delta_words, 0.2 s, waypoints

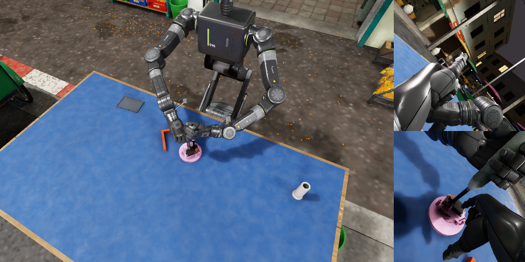R -81 997 666, 4 100 -6, 54 -7 -84, 69, tips 15 -10 124, 15 104 124, 6 43 74, -10 40 66, -21 39 59. L -70 833 665, -81 -20 54, 52 15 84, 0, tips 69 -94 79, 21 -42 82, 6 -32 72, -11 -30 68, -28 -41 72. Base. Camera 1065, -1 81 59, 100 1 0

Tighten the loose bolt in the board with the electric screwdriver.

R down 1 near 1 tipaway 0 open 1t500500500i500500500m500500500r500500500l500500499 L right 1 up 2 near 3 tipaway 1 tipleft 1t495498501i500500495m500498494r499498494l500500498 B500500500
